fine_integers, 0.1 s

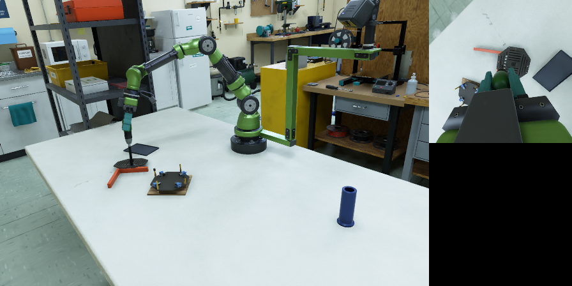R 494 -212 187, 37 2 -93, -34 -93 -16, 36. Camera 946 965 590, -56 -73 -38, -77 63 -6
49418,-21226,18679,-29438,5701,-5544,3600

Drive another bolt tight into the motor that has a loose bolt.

49338,-21179,18881,-29425,5706,-5443,0
